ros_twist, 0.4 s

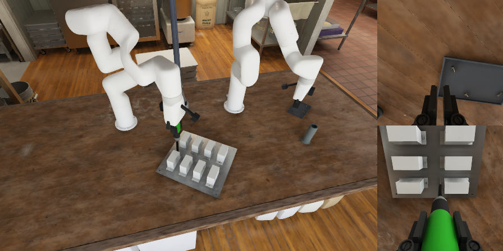R 363 -84 980, 3 5 -100, 79 -61 0, 34. L 203 646 845, 4 1 -100, -68 73 -3, 8. Camera 989 -171 1624, -68 16 -71, 22 98 0

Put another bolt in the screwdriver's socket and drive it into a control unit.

right_twist: {linear: {x: 0.000, y: 0.000, z: 0.000}, angular: {x: 0.00, y: 0.00, z: 0.00}}
right_gripper: {position: 0.000}
left_twist: {linear: {x: -0.032, y: 0.047, z: -0.027}, angular: {x: 0.04, y: 0.02, z: 0.61}}
left_gripper: {position: 0.009}
